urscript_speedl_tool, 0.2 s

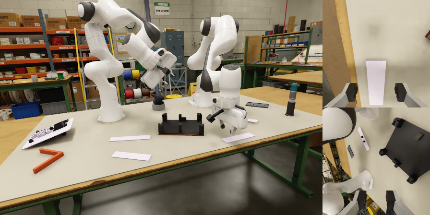R 34 126 935, 67 71 22, -67 71 -23, 30. L 289 348 767, 0 100 0, -33 0 94, 58. Camera 1172, -2 29 96, 100 5 0

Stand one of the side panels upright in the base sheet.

speedl(in_tool([0.000, 0.000, 0.000, 0.00, 0.00, 0.00]), a=5) # right
rq_move(160) # right
speedl(in_tool([0.001, -0.002, 0.125, 0.02, -0.01, 0.00]), a=5) # left
rq_move(73) # left
